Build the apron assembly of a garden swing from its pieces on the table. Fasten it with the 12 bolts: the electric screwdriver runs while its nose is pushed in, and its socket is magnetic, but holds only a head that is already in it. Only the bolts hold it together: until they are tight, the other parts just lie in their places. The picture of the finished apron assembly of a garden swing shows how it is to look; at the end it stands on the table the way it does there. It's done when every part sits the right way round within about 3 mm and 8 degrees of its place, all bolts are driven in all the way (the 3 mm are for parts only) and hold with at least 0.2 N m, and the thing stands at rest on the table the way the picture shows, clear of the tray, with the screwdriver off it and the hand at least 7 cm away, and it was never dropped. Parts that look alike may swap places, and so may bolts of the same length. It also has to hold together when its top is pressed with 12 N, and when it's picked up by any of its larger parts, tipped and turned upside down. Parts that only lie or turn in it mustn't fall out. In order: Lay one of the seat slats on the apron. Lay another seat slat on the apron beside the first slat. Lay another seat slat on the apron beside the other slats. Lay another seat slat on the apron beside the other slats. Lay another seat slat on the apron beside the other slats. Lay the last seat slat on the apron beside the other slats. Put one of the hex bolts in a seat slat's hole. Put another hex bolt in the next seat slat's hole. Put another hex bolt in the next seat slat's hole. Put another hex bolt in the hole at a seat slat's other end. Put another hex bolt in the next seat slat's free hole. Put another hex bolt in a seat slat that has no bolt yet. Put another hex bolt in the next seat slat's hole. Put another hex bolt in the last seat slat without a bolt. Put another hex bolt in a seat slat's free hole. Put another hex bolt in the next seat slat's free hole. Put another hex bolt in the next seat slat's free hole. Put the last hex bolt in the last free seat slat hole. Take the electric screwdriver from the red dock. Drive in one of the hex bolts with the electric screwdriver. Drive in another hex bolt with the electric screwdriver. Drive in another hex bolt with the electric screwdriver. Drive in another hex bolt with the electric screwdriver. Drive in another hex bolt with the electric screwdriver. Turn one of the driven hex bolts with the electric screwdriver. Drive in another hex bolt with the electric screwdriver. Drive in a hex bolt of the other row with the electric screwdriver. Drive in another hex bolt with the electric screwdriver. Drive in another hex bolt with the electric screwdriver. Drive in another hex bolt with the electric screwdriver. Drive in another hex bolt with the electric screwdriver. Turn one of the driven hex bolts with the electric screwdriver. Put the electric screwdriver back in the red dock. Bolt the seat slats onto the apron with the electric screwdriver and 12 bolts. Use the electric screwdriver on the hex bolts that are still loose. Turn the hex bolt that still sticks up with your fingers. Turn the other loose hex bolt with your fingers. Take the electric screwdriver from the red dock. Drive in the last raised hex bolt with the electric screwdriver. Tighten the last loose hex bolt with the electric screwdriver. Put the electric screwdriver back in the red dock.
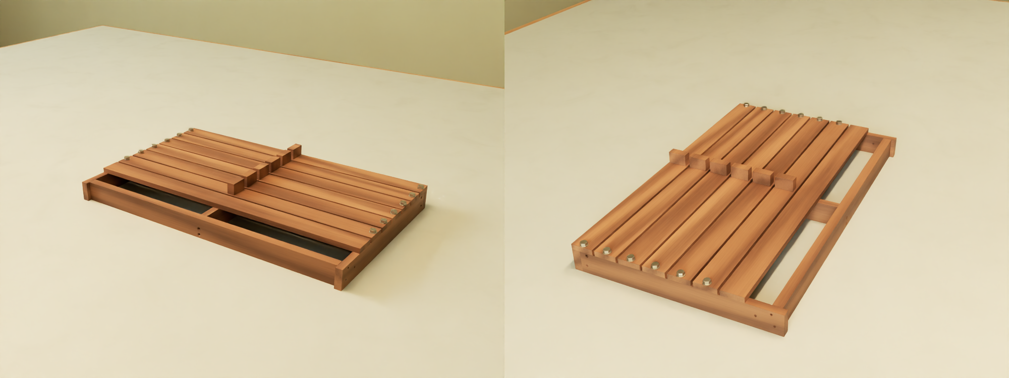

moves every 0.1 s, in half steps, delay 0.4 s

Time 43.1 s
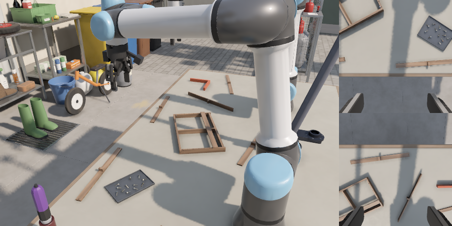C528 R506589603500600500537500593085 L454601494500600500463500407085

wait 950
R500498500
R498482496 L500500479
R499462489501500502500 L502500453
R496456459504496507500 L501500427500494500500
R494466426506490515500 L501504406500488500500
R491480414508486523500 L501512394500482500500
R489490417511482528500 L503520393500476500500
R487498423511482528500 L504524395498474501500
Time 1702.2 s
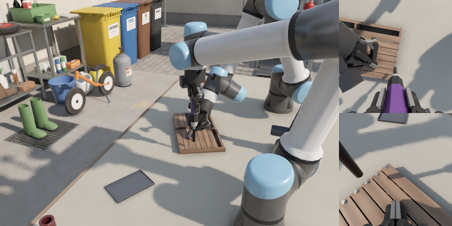C528 R520662506458578453425499566000 L523621488503600500525499403027

hold
hold
hold
hold
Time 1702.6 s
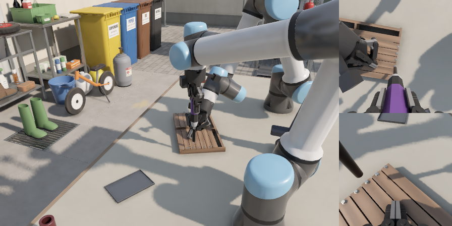C528 R520662506458578453425499566000 L523621488503600500525499403027

hold
hold
hold
hold
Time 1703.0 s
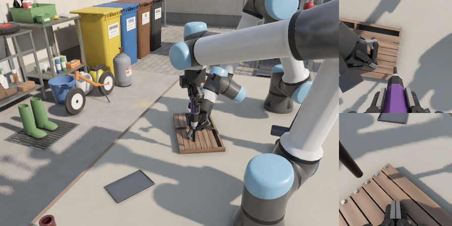C528 R520662506458578453425499566000 L523621488503600500525499403027

hold
hold
hold
hold
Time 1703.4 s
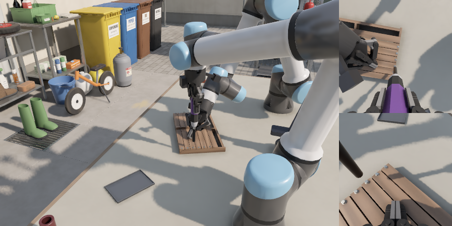C528 R520662506458578453425499566000 L523621488503600500525499403027

hold
hold
hold
hold
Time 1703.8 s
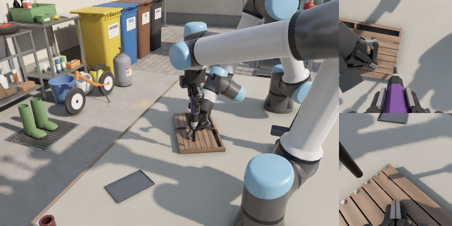C528 R520662506458578453425499566000 L523621488503600500525499403027

hold
hold
hold
hold
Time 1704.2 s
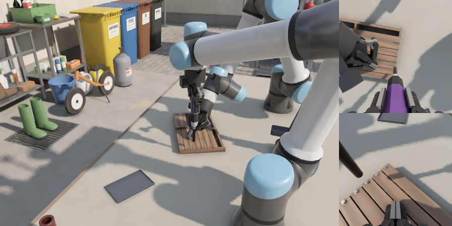C528 R520662506458578453425499566000 L523621488503600500525499403027

hold
hold
hold
hold
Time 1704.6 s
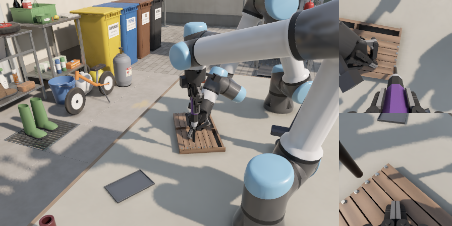C528 R520662506458578453425499566000 L523621488503600500525499403027

hold
hold
hold
hold
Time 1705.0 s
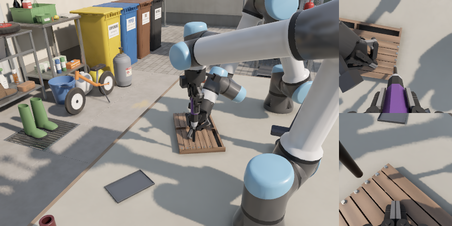C528 R520662506458578453425499566000 L523621488503600500525499403027

hold
hold
hold
hold
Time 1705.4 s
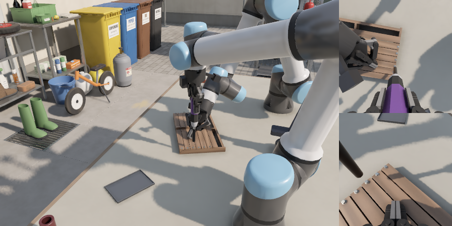C528 R520662506458578453425499566000 L523621488503600500525499403027

hold
hold
hold
hold
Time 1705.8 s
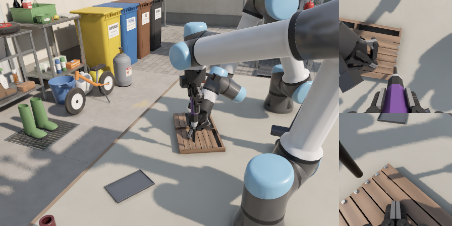C528 R520662506458578453425499566000 L523621488503600500525499403027

hold
hold
hold
hold
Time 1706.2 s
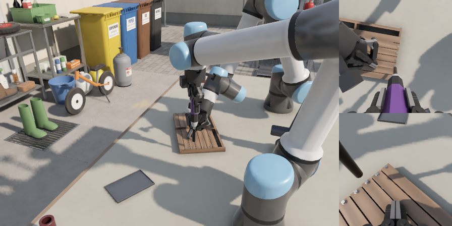C528 R520662506458578453425499566000 L523621488503600500525499403027

hold
hold
hold
hold
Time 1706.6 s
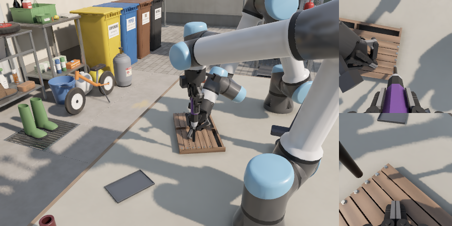C528 R520662506458578453425499566000 L523621488503600500525499403027

hold
hold
hold
hold
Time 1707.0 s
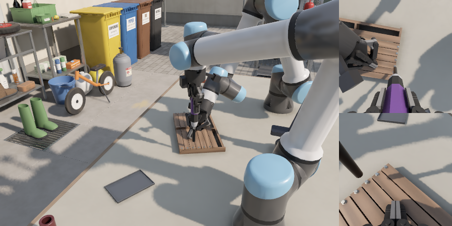C528 R520662506458578453425499566000 L523621488503600500525499403027

hold
hold
hold
hold
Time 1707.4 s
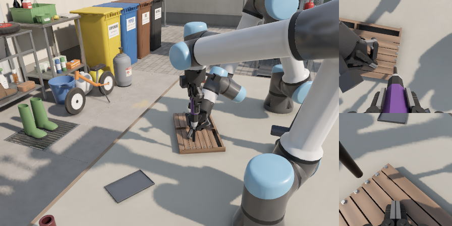C528 R520662506458578453425499566000 L523621488503600500525499403027

hold
hold
hold
hold
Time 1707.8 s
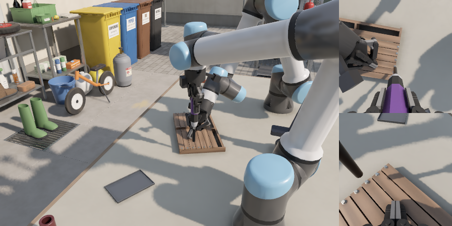C528 R520662506458578453425499566000 L523621488503600500525499403027

hold
hold
hold
hold
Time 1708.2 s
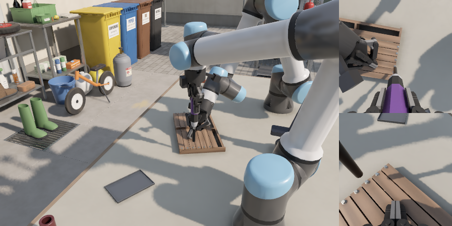C528 R520662506458578453425499566000 L523621488503600500525499403027

hold
hold
hold
hold
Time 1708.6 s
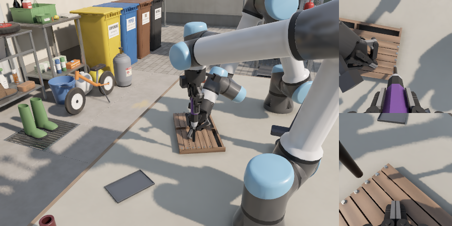C528 R520662506458578453425499566000 L523621488503600500525499403027

hold
hold
hold
hold
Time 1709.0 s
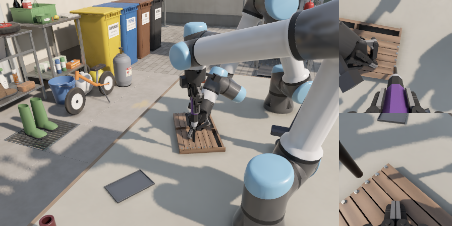C528 R520662506458578453425499566000 L523621488503600500525499403027

hold
hold
hold
hold
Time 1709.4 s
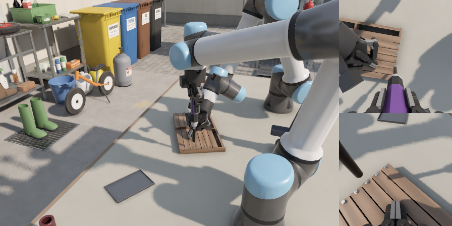C528 R520662506458578453425499566000 L523621488503600500525499403027

hold
hold
hold
hold
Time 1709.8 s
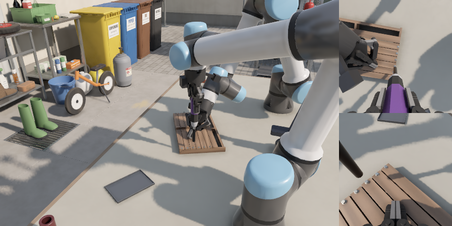C528 R520662506458578453425499566000 L523621488503600500525499403027

hold
hold
L500498500
L498478496
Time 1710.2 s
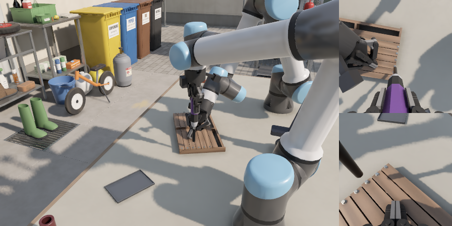C528 R520662506458578453425499566000 L523621488503600500525499403027

L494456489
L474446473
L452450453
L434458438
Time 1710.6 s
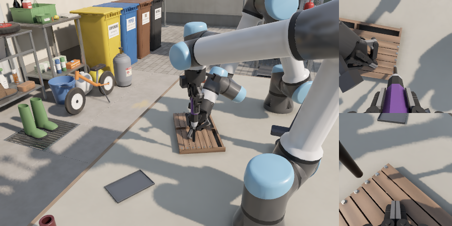C528 R520662506458578453425499566000 L523621488503600500525499403027

L428466430
L425472429
L424474428498502501500
L427478428
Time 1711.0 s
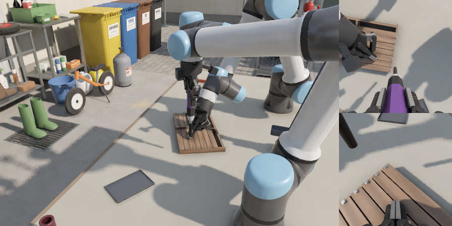C528 R520662506458578453425499566000 L515610481503600501525500403027

L426478427
L427480426497500499500
L426484424
L427486426497502499500
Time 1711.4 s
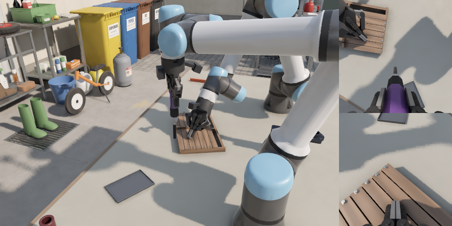C528 R520662506458578453425499566000 L499604465503600501524500403027

L426484427
L428482430
L429482429
L429484429
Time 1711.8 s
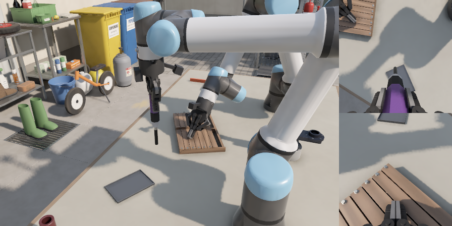C528 R520662506458578453425499566000 L484600449503600501524500403027

L429488429498502501500
L429490429
L426490427
L424490428500500500500
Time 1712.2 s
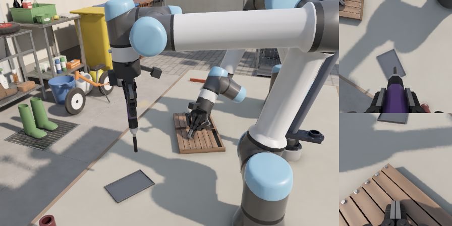C528 R520662506458578453425499566000 L468597434504600500523499403027

L424492428
L424494428
L423494426498502501500
L425494425
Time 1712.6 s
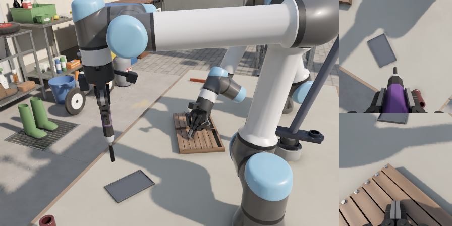C528 R520662506458578453425499566000 L452594418504600500522499403027

L429496425
L431508424500500500500
L433522427
L446544443
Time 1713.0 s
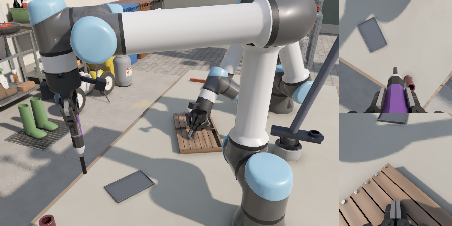C528 R520662506458578453425499566000 L436593402504600500521499402027

L466562466
L483564486
L496552497498502501500
L501530502
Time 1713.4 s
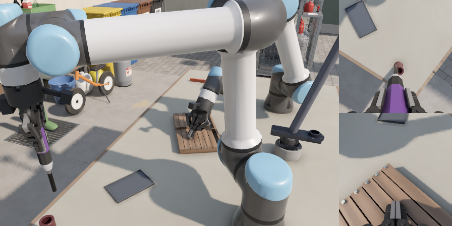C528 R520662506458578453425499566000 L421596386504600500521500402027

hold
L499500503
hold
hold
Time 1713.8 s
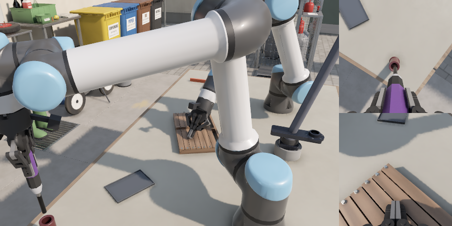C528 R520662506458578453425499566000 L418608383504600500521499402027

hold
hold
hold
hold
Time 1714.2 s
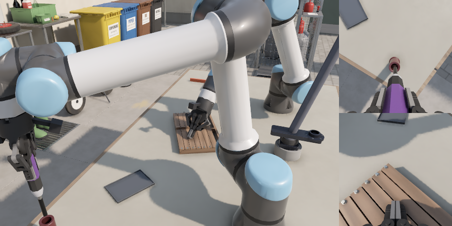C528 R520662506458578453425499566000 L418609383504600500521499402027

hold
hold
hold
hold
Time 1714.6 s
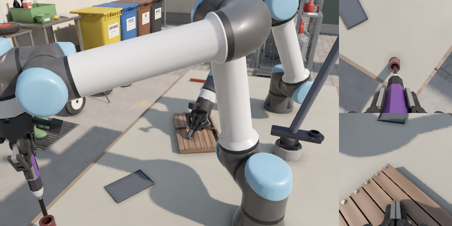C528 R520662506458578453425499566000 L418609383504600500521499402027

hold
hold
hold
hold
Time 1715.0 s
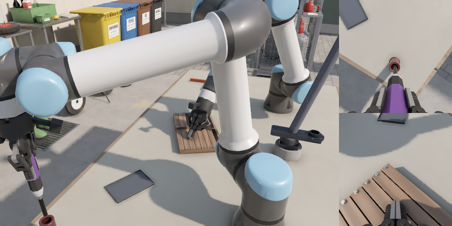C528 R520662506458578453425499566000 L418609383504600500521499402027

hold
hold
hold
hold
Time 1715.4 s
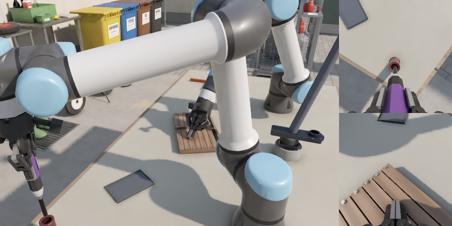C528 R520662506458578453425499566000 L418609383504600500521499402027

hold
hold
hold
hold
